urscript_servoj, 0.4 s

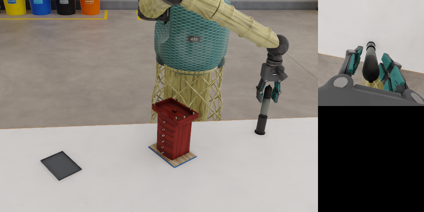R joints 112 -9 69 103 -72 -62 98, 482 318 184, 0 0 -100, 10 -100 0, 54. Torso joints 663. Base. Camera 1823 -93 854, -87 -4 -49, -6 100 3
servoj([1.9554, -0.1539, 1.1964, 1.8003, -1.2610, -1.0839, 1.7052])
rq_move(133)
set_torso([0.663])
set_base([0.000, 0.000, 0.0000])

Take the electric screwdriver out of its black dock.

servoj([1.9567, -0.1574, 1.1964, 1.7961, -1.2540, -1.0913, 1.7016])
rq_move(224)
